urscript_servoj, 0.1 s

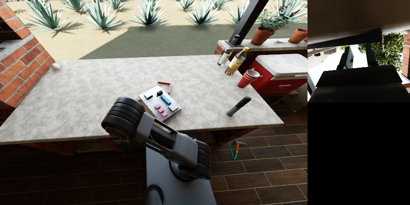R joints -68 47 122 -114 57 -12, 355 349 39, 88 12 -47, -14 99 -1, 34. Torso joints 458. Base. Head -4 54. Camera 13 162 716, 59 -4 -81, -7 -100 0
servoj([-1.1910, 0.8159, 2.1354, -1.9920, 0.9986, -0.2009])
rq_move(163)
set_torso([0.458])
set_base([0.000, 0.000, 0.0000])
set_head([-0.0687, 0.9433])

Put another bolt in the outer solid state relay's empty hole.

servoj([-1.1924, 0.8158, 2.1340, -1.9888, 0.9991, -0.2023])
rq_move(223)
set_base([0.000, 0.000, 0.0004])
set_head([-0.0708, 0.9427])
